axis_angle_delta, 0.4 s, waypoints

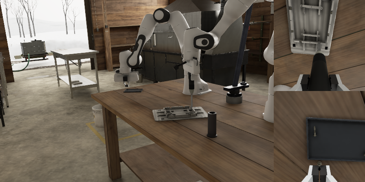R 439 -725 56, 0 0 -100, -82 58 0, 2. L 332 -19 209, 3 0 -100, -34 -94 -1, 31. Camera 1281 1202 523, -42 -87 -24, -89 45 -6

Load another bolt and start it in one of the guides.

right position: 0.0 0.0 0.0; gripper: 0.0
left position: -0.1 0.0 -0.4; rotation: -0.40 -0.91 -0.11 0.4; gripper: 0.0
